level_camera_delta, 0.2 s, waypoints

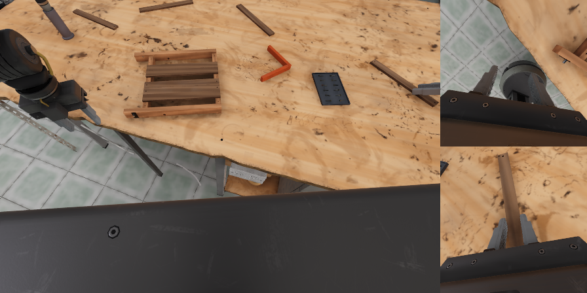R 695 504 466, -40 71 59, 83 0 56, 26. L -371 433 281, 0 100 0, 95 0 32, 59. Base. Camera 520, 0 90 44, 100 0 0

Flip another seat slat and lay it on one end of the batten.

R500450500501500500489 L500450500500501500500
